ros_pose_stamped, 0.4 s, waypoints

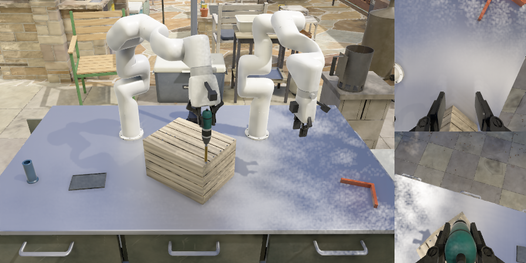R 559 45 382, 41 11 -91, 29 -96 1, 34. L 401 431 249, 0 0 -100, 98 17 0, 50. Camera 1581 5 976, -85 1 -53, 1 100 0
right_pose: {position: {x: 0.5595, y: 0.0446, z: 0.3821}, orientation: {x: -0.966, y: -0.144, z: -0.215, w: 0.027}}
right_gripper: {position: 0.0337}
left_pose: {position: {x: 0.4013, y: 0.4307, z: 0.2489}, orientation: {x: 0.643, y: 0.766, z: 0.000, w: 0.001}}
left_gripper: {position: 0.0504}

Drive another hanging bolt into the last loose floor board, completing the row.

right_pose: {position: {x: 0.5180, y: 0.0115, z: 0.4145}, orientation: {x: -0.965, y: -0.143, z: -0.219, w: 0.029}}
right_gripper: {position: 0.0000}
left_pose: {position: {x: 0.4012, y: 0.4307, z: 0.2491}, orientation: {x: 0.643, y: 0.766, z: 0.000, w: 0.001}}
